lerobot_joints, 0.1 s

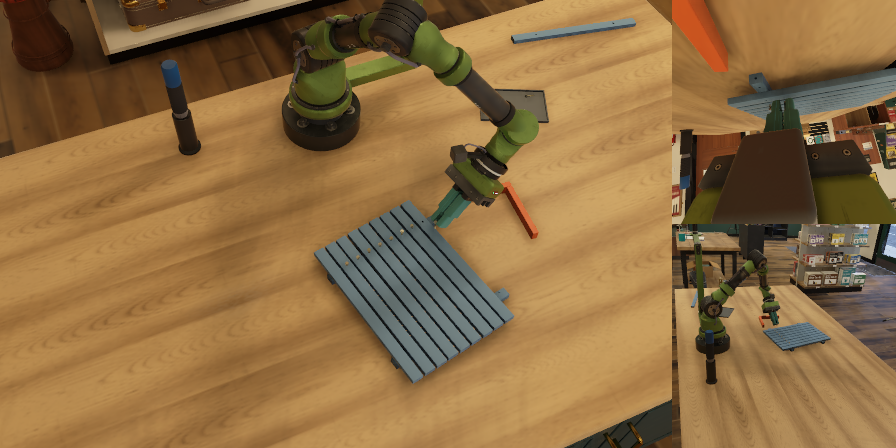R joints -8 44 37 106 -91 98 -53, 365 100 53, 13 -67 -73, 98 19 0, 6. Camera 1026 -385 1171, -53 22 -82, 38 92 -1
{"j1.pos": -7.6, "j2.pos": 44.0, "j3.pos": 37.0, "j4.pos": 106.1, "j5.pos": -91.4, "j6.pos": 97.5, "j7.pos": -52.9, "grip.pos": 7}

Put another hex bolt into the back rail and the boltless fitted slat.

{"j1.pos": -7.0, "j2.pos": 43.5, "j3.pos": 37.5, "j4.pos": 107.6, "j5.pos": -90.9, "j6.pos": 96.9, "j7.pos": -52.2, "grip.pos": 7}
